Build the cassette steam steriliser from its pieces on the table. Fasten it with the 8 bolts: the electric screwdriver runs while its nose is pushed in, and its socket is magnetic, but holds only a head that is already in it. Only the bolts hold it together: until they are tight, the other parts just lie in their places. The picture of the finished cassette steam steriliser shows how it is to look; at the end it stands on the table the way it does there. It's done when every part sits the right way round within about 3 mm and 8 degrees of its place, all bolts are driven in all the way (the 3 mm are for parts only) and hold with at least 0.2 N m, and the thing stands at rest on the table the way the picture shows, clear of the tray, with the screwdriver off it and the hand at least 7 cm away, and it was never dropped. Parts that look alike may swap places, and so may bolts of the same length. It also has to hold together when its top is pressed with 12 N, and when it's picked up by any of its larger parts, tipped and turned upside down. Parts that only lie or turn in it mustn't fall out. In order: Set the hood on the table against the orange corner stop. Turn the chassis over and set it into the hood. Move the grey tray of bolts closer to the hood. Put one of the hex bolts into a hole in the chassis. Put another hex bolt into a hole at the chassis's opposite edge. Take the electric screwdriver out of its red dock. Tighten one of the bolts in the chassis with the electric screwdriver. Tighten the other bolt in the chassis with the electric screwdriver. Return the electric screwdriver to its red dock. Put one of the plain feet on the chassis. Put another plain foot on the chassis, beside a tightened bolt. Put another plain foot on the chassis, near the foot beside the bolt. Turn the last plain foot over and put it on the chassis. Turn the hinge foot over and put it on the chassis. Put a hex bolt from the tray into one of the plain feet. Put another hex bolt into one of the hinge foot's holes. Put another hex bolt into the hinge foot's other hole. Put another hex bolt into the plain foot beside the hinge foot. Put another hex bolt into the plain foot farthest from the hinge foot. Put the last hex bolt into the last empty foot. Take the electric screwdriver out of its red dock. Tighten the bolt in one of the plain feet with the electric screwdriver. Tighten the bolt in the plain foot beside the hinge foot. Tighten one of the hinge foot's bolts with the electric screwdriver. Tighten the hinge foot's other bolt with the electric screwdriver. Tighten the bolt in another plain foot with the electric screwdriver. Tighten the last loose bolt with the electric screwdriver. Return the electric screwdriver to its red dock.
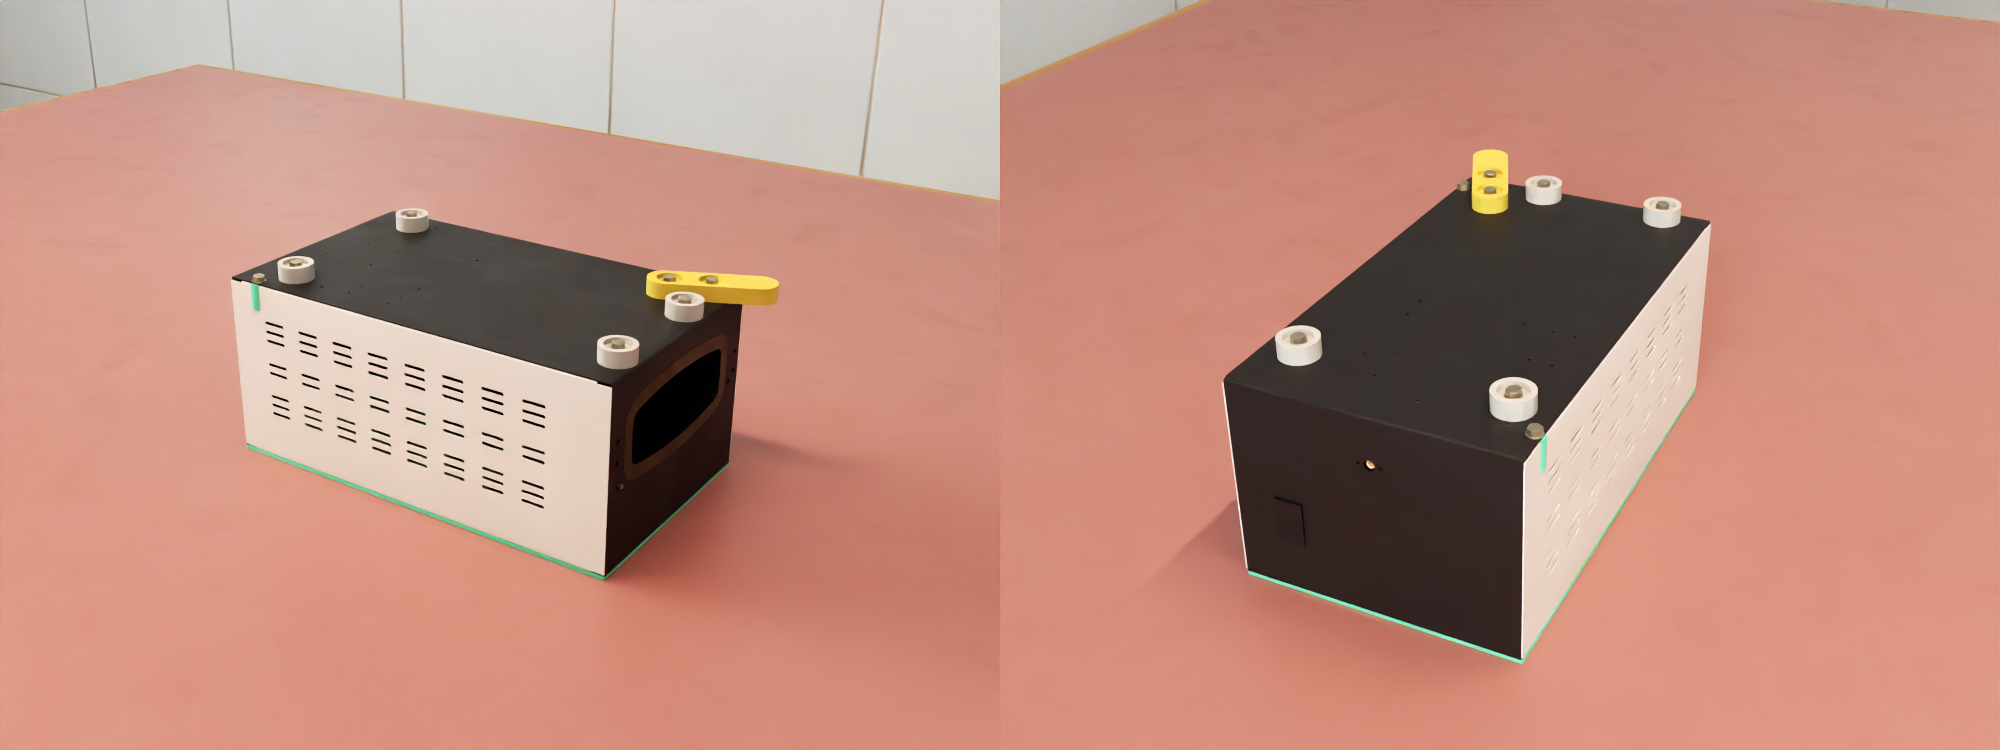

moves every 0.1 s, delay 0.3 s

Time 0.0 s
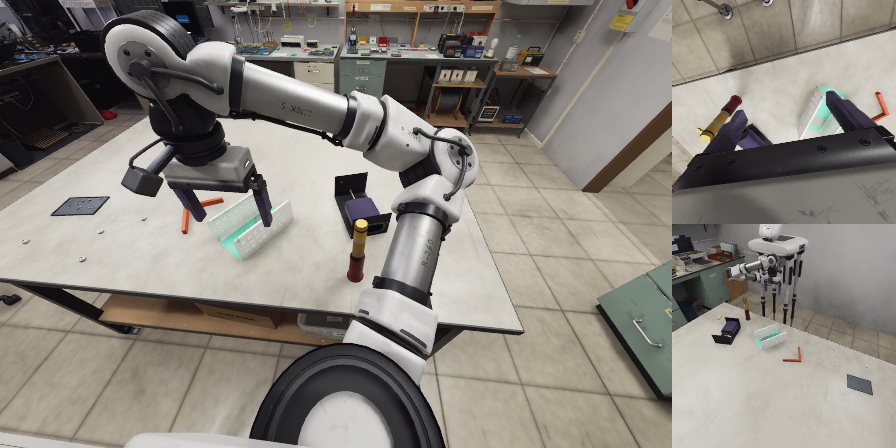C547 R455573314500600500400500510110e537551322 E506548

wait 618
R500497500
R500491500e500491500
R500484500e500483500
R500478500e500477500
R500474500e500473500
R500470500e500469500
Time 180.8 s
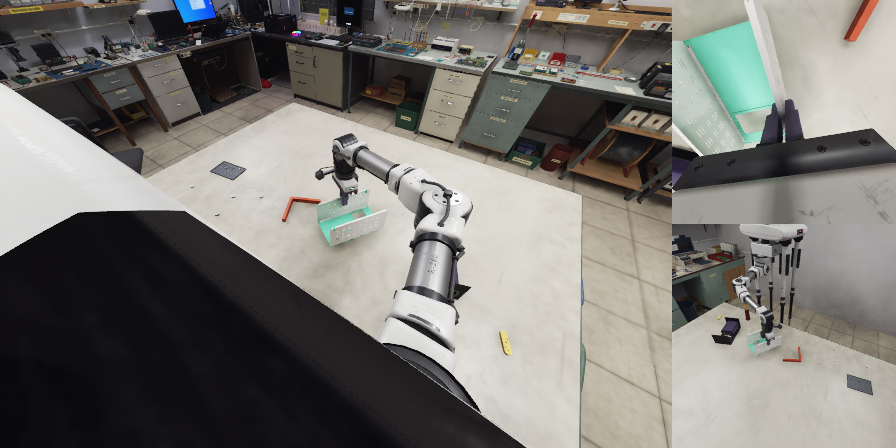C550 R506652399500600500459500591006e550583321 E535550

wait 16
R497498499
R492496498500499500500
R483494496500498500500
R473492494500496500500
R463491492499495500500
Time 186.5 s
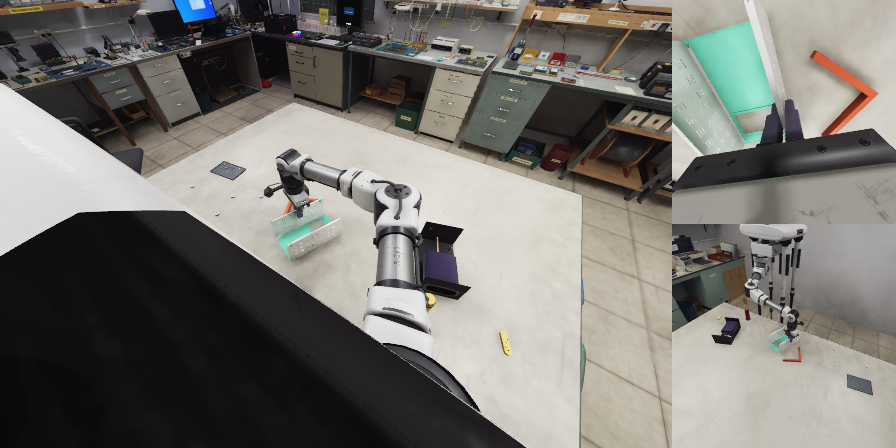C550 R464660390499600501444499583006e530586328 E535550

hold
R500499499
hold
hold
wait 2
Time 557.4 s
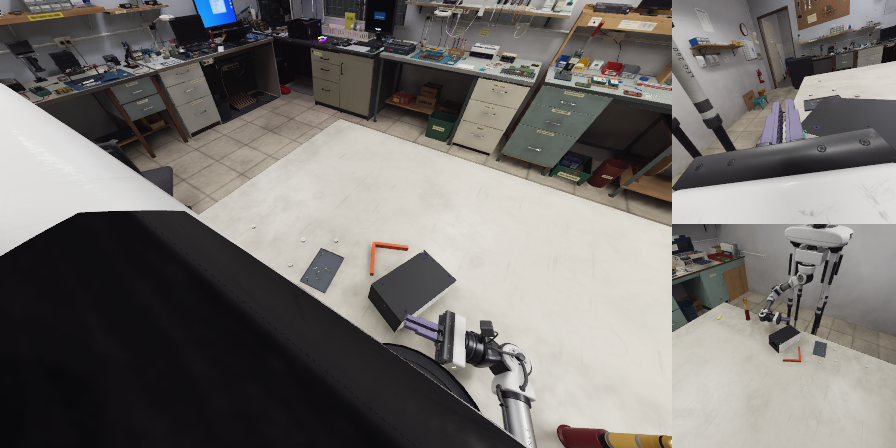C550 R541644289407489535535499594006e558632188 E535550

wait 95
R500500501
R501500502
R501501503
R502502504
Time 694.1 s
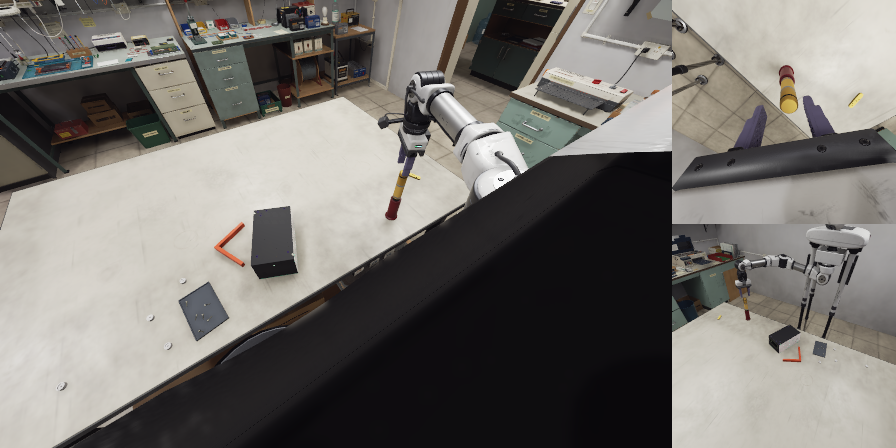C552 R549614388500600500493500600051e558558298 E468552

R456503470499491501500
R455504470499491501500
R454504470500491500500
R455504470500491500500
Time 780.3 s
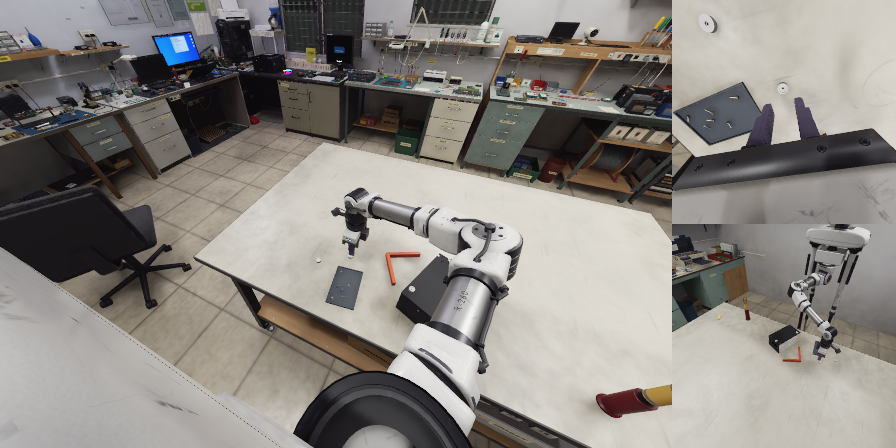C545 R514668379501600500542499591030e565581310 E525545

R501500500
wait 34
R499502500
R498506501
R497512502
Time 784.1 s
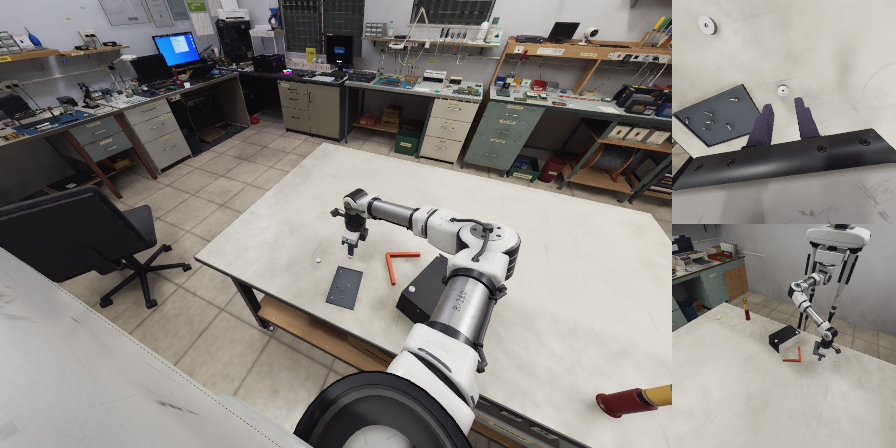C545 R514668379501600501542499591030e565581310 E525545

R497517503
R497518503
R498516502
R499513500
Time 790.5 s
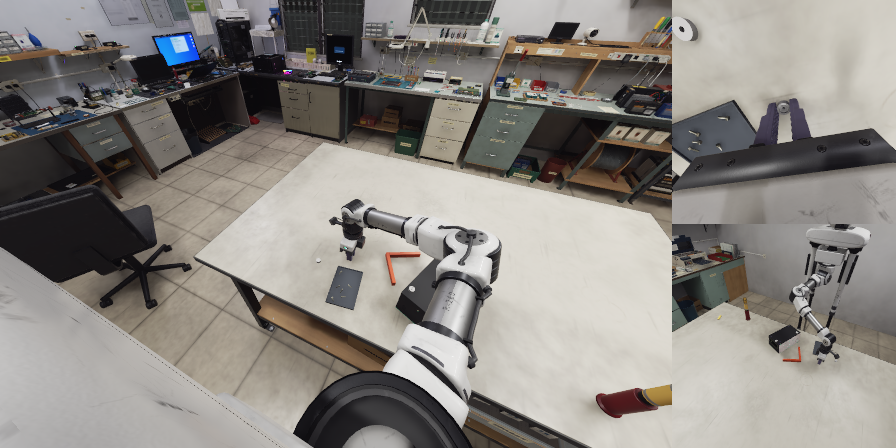C545 R513679380500600500542500591017e563587312 E525545

R515475495500505500500
R525471490500507500500
R534469486500510500500
R542471482499512500500
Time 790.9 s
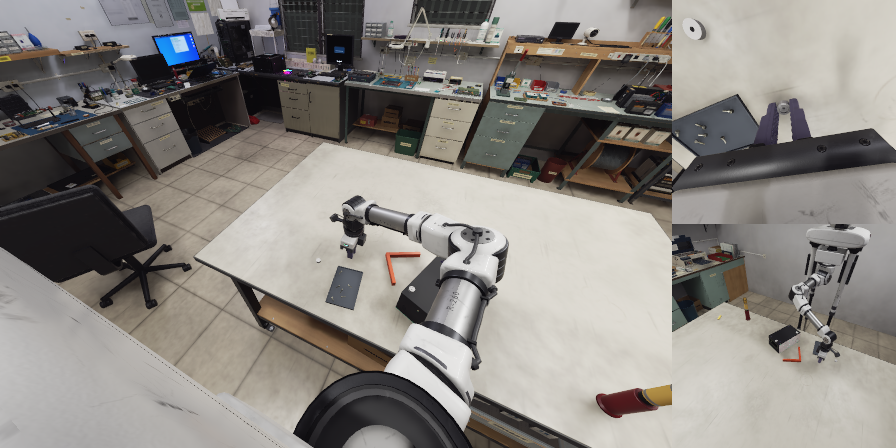C545 R515673380500600501545499589017e566583310 E525545

R547475480499513500500
R551479481500513500500
R553483481500512500500
R553487480499512500500
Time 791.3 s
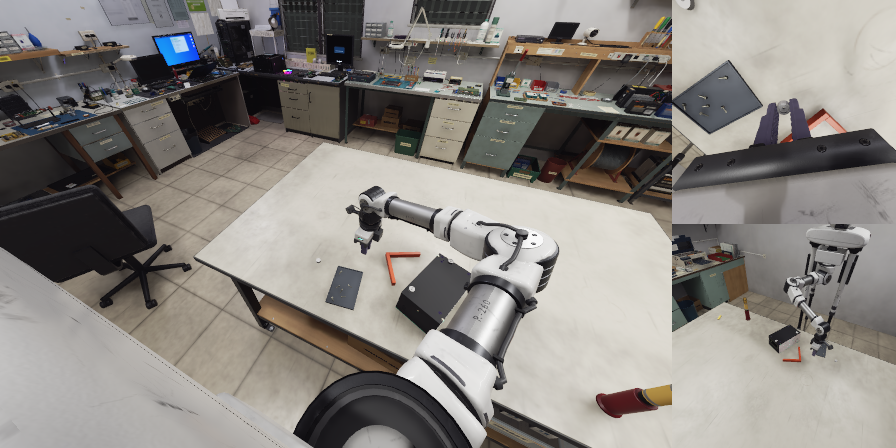C545 R530660373500600501558499581017e578574297 E525545

R554489480499513500500
R553490479500513500500
R554492479500513500500
R555494479500513500500
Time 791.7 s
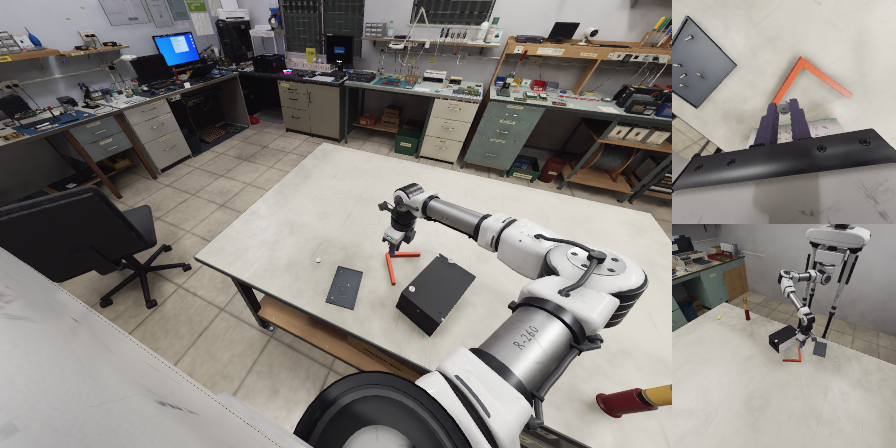C545 R553653365500600500572500569017e587569282 E525545

R556497478500513500500
R555498479500512500500e509503472
R553499480499512500500
R548500482499511500500
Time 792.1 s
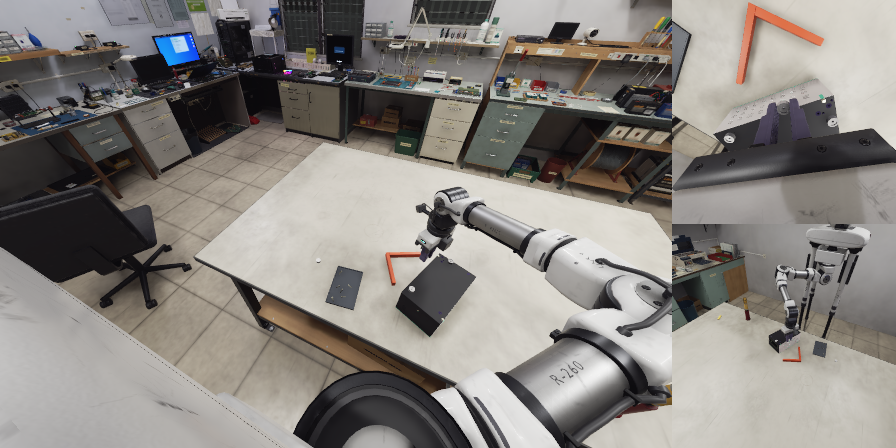C545 R577650356500600501584500554017e592567268 E525545

R539501485500509499500
R527501490500506499500
R516500494500504499500
hold
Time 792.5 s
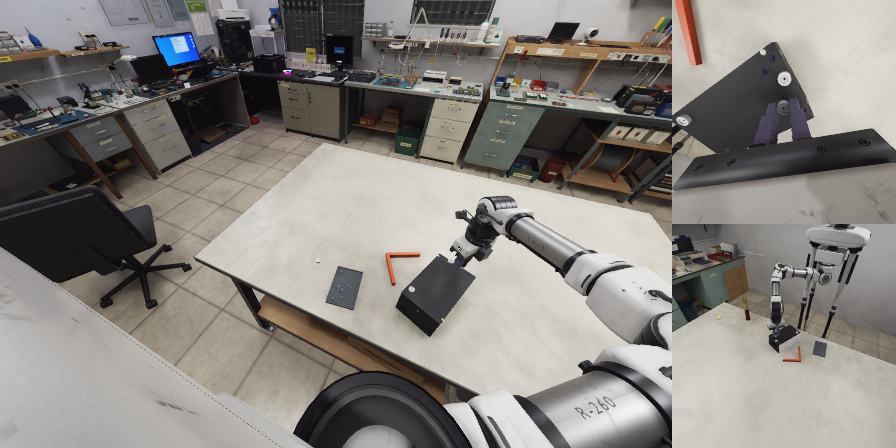C545 R600650347500600500593500537017e595569259 E525545

R501500499500500500500
R500500500
hold
hold
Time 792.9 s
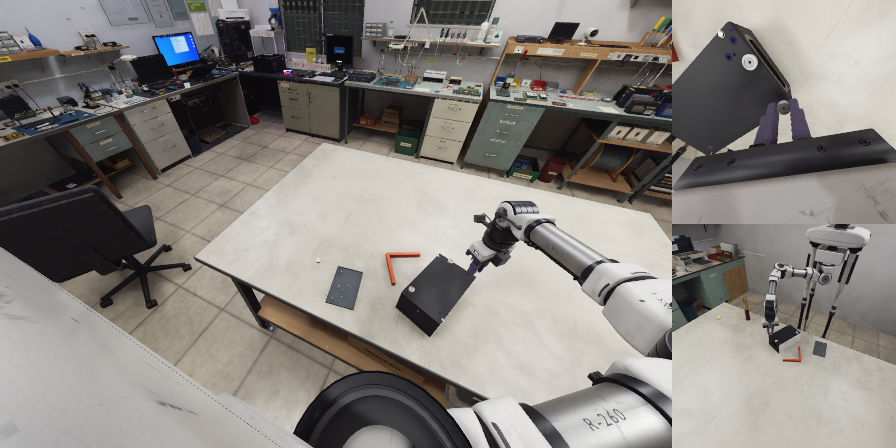C545 R604650345501600500594499534017e595569258 E525545

hold
hold
hold
hold
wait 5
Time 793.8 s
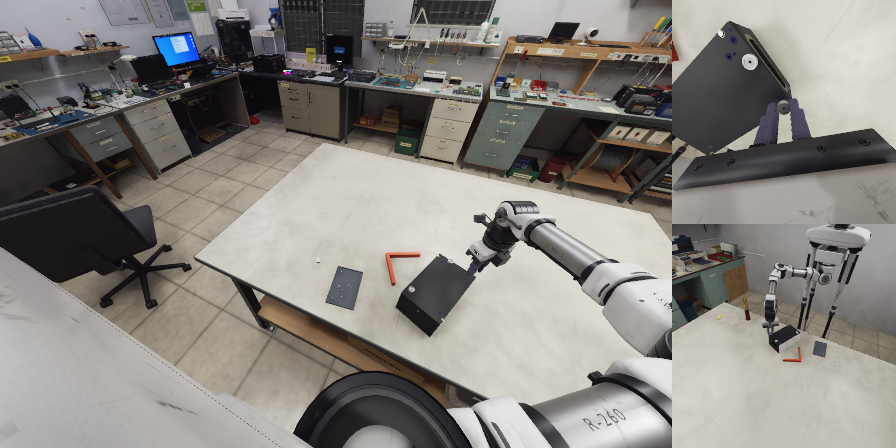C545 R604650345500600500594500534017e595569258 E525545

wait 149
R499501500
R499502500
R499503501
R498504501
R498505501
R498505501
R498505501
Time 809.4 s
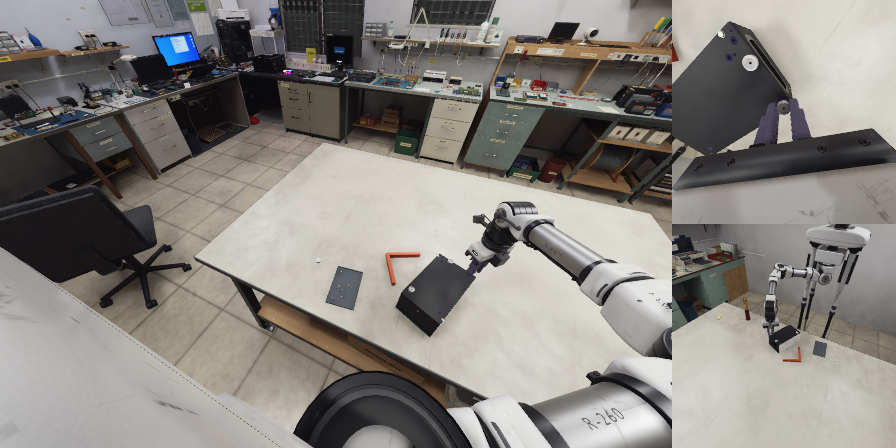C545 R604651345500600500594500534017e595570258 E525545

R498506501
R499506500
R500505500
R500503500
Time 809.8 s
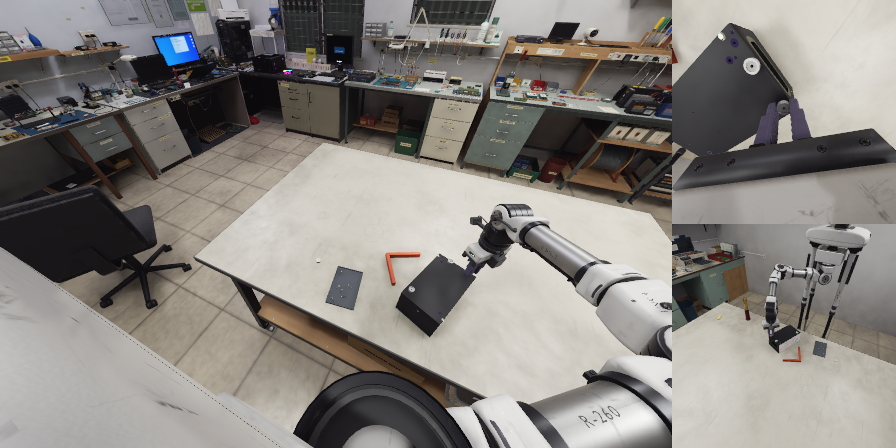C545 R603653346500600500594500534017e595571259 E525545

R500502500
R500502500
R500502500
hold
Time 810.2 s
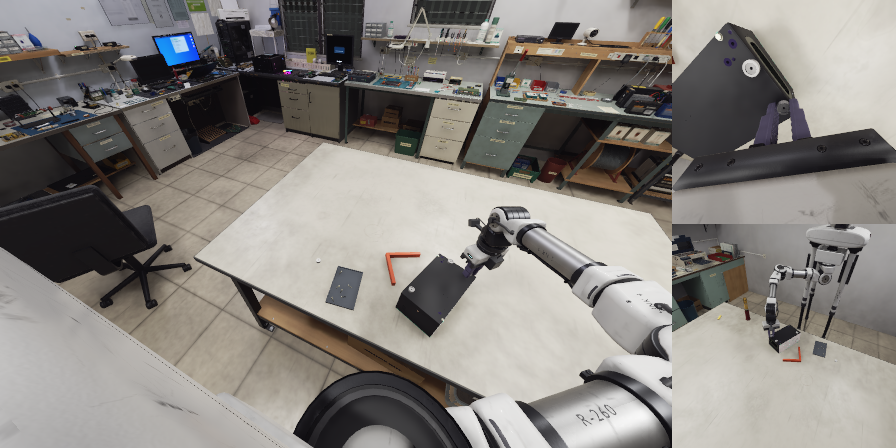C545 R603655346500600500594500534017e595572259 E525545

R500502500
hold
R500500500
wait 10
R500500500500500500515
R500500500500500500507
hold
hold
hold
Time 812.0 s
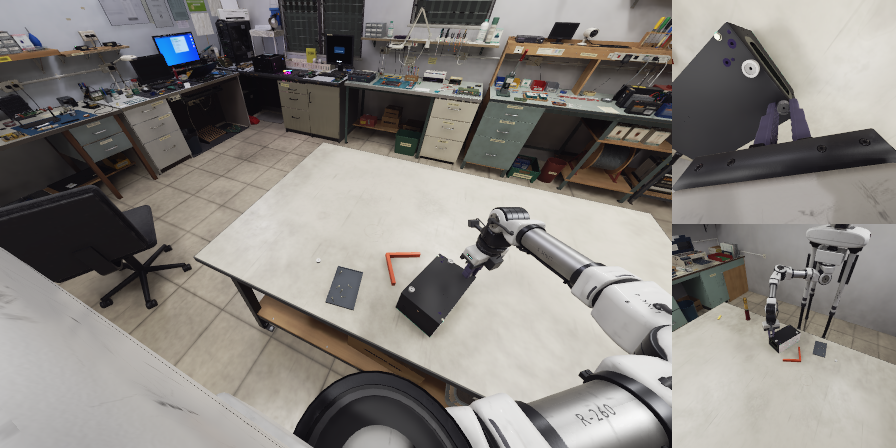C545 R603655346500600500594500534017e595572259 E525545

hold
hold
hold
hold
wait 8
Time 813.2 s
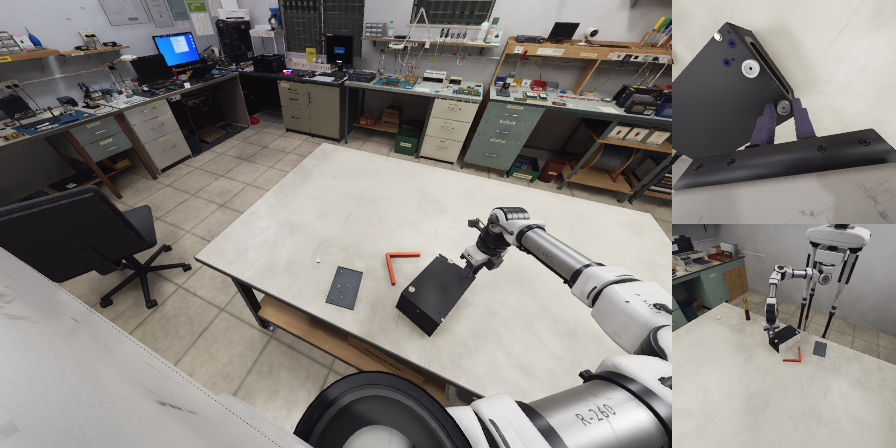C545 R603655346500600500594500534024e595572259 E525545

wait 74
R500499500
R500497500
R500494500
R500492500
R495489501500499500500
R487488503500497500506
R474490506500494500500
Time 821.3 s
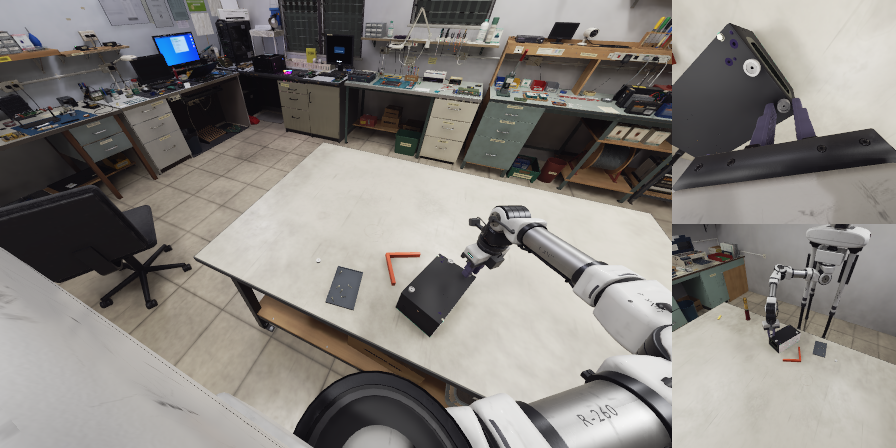C545 R603653346500600500594500534024e595571259 E525545

R462492510500491500500
R452495512500488500500
R446497513500487500500
R443499513500486500500
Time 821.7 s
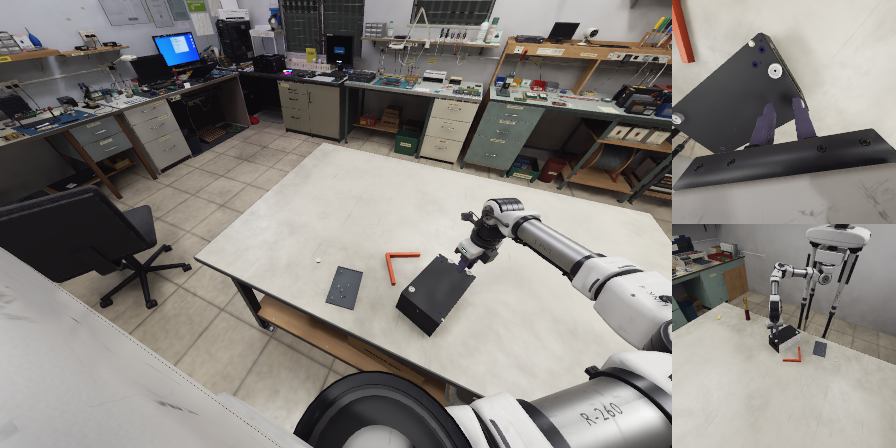C545 R592649348500600500591499542030e594567261 E525545

R443501514500486501500
R443503514500486501500
R443504513500486500500
R442504513500486500500
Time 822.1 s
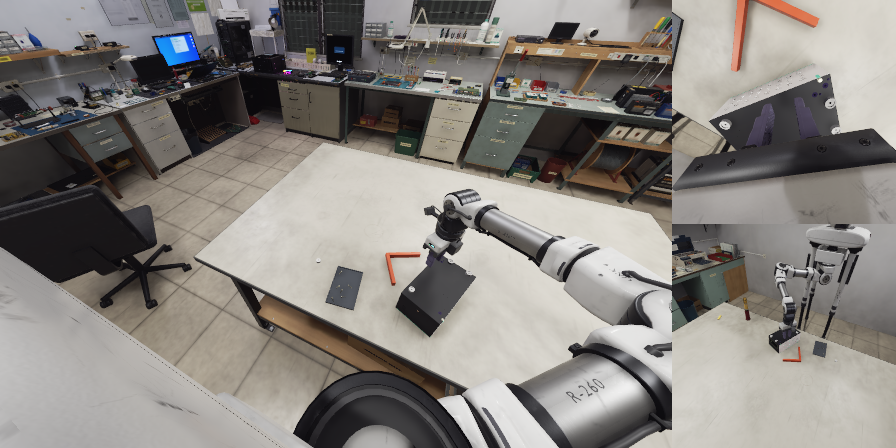C545 R569648354500600500580499560030e592566270 E525545

R442504514500487500500
R443505515500487500500
R443506514500486501500
R444507514500486501500
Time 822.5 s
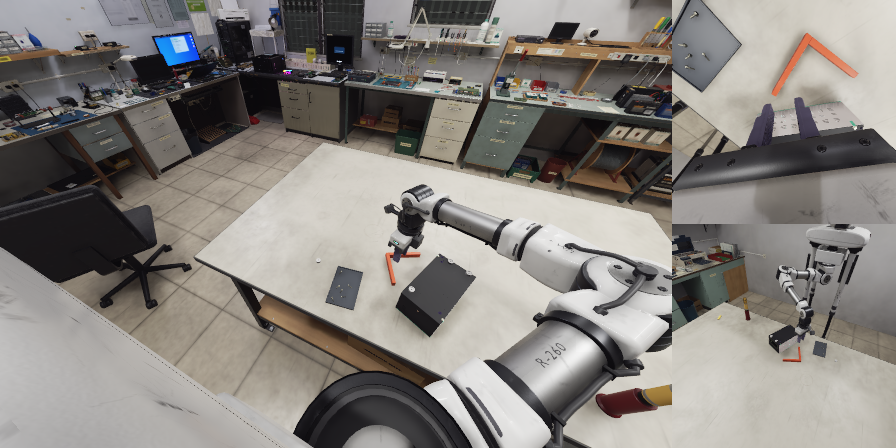C545 R540650361501600500565499576030e586567283 E525545

R445508515500486500500
R445511515500486500500
R444514514500486500500
R446517513501487500500
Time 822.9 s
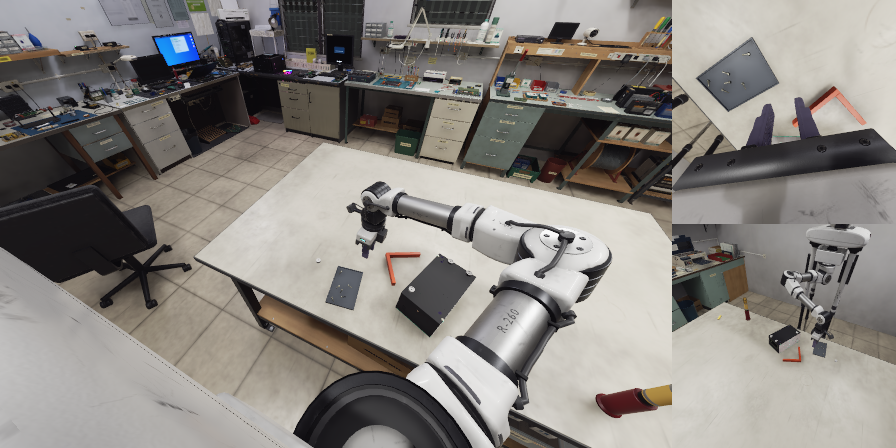C545 R519653366500600500549500587030e575570299 E525545

R448520513501487501500
R453523511500487501500
R460523509500489500500
R472518507501492500500
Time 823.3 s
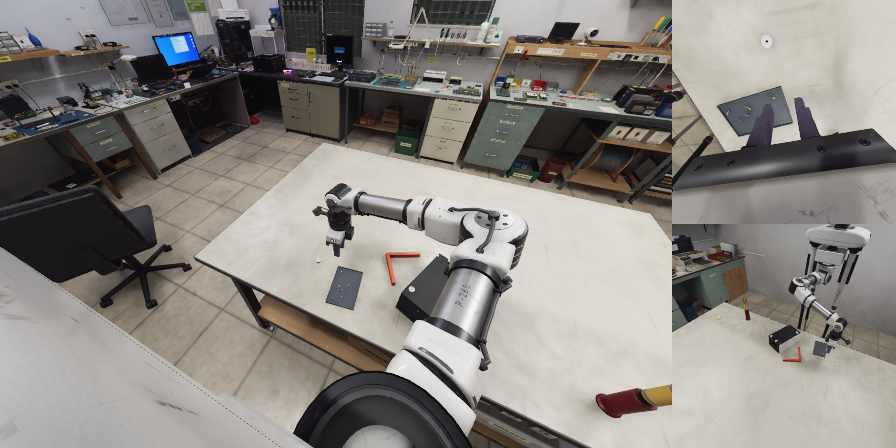C545 R496660372500600500531500595030e561576314 E525545

R483512504501495500500
R492506502500497500500
hold
hold
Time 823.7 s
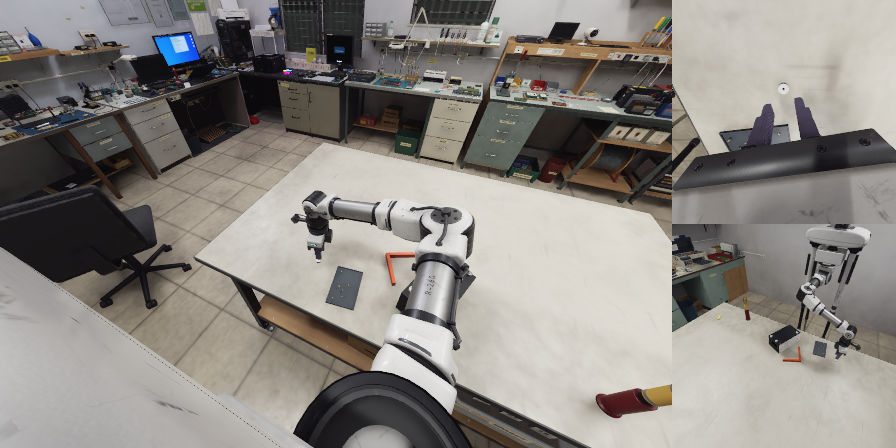C545 R482668375500600500518500598030e550582321 E525545

hold
hold
hold
hold
hold
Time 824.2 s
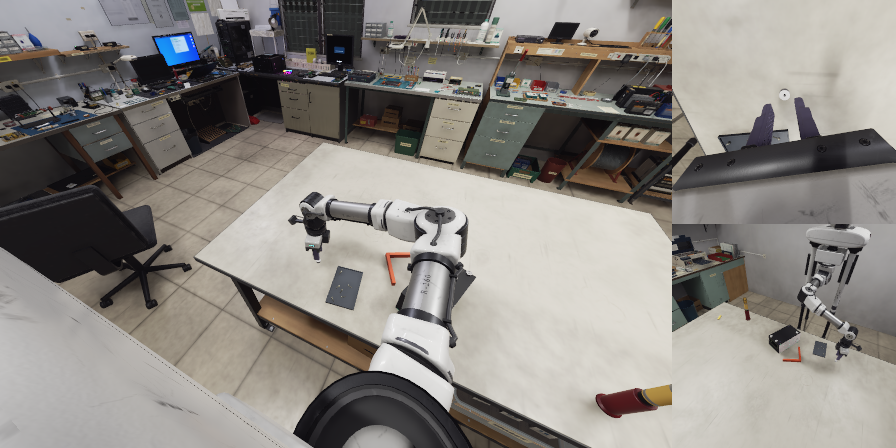C545 R482668375500600500517500598030e549582321 E525545

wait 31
R499503500
R498506500
R497512501
R496517501
R496518501
R497516501
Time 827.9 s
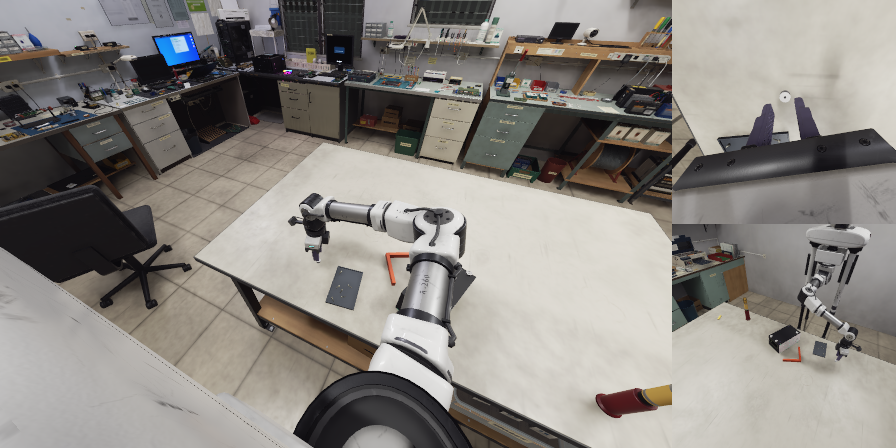C545 R481671375500600500517500598030e548584322 E525545

R498512501
R500508500
R500505500
R500503500
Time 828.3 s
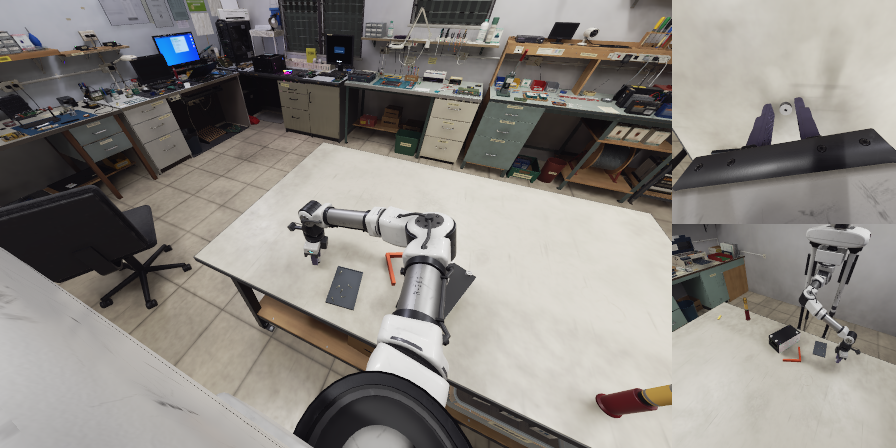C545 R480678375500600500517500598030e546587322 E525545

hold
hold
hold
hold
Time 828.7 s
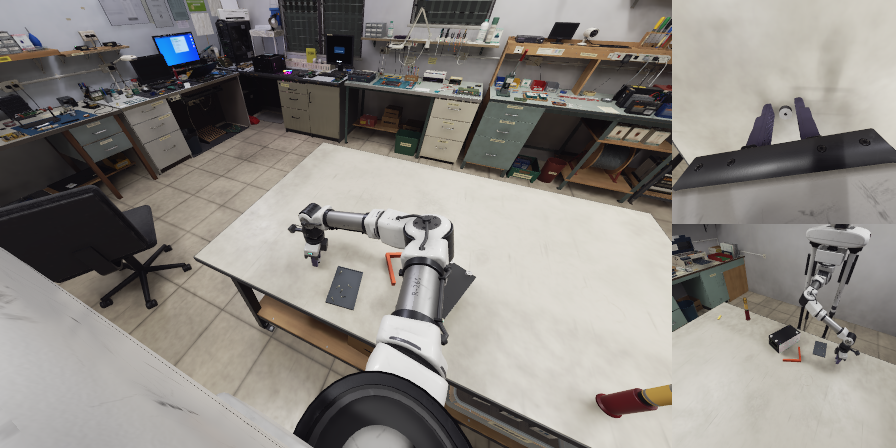C545 R480679375500600500517500598030e546588322 E525545

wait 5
R500501500500500500493
hold
hold
hold
R500500501501500500493
hold
R500501500500500500493
hold
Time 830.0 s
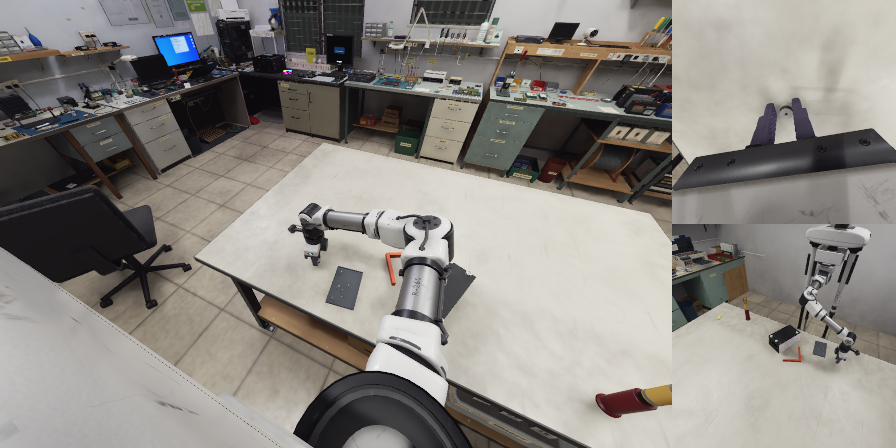C545 R480679375500600500517500599017e546588322 E525545

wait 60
R500500500
R500499500
R500498500
R500494500
R501490500500501501500
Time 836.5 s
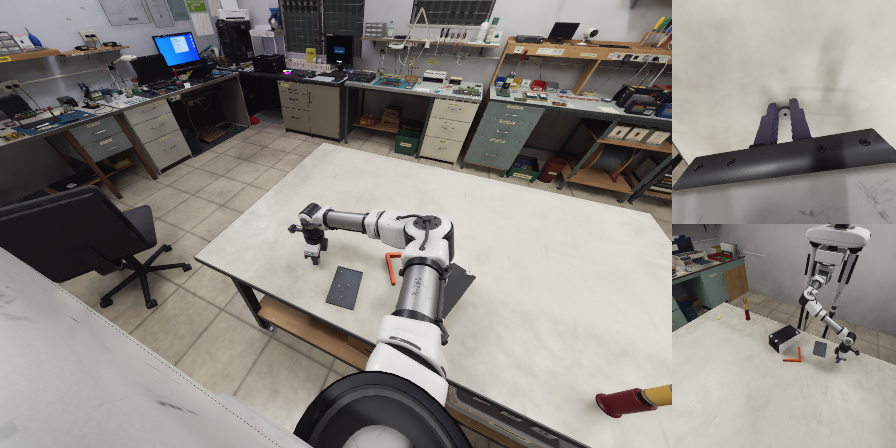C545 R480679375500600500517500599017e546588322 E525545

R503484498501501503500
R507478495503502505500
R513473490505503509500
R519470486507505514500
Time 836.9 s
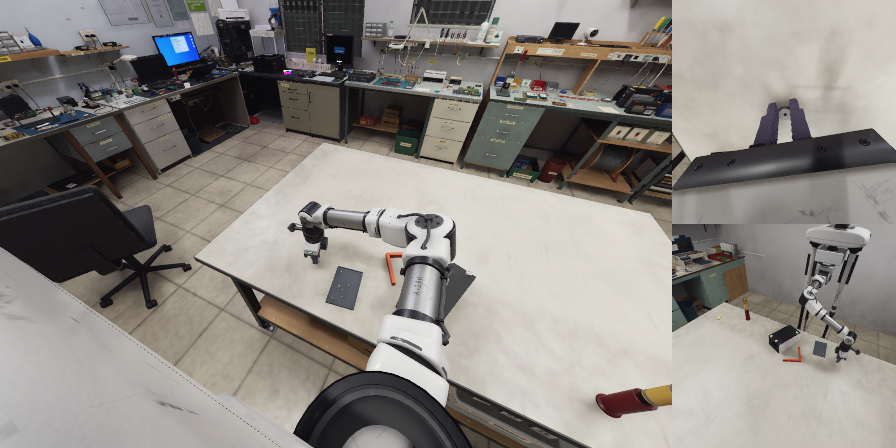C545 R480676375499600501518500598017e548586321 E525545

R525471481509506517500e558499453
R529473478509506518500
R532476476509506518500
R534478474509506518500
